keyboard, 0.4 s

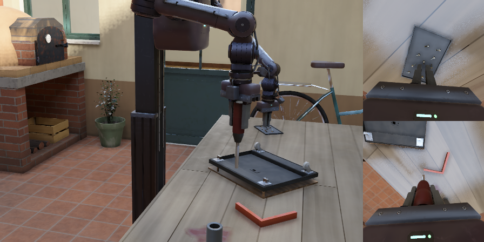R 172 330 1216, 0 100 0, 67 0 -74, 35. L 440 578 2109, -1 100 3, -88 0 -47, 10. Base. Camera 1367, 0 26 97, 100 -1 0

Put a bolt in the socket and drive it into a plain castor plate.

R> x35 L> f10 s1 k1 q4
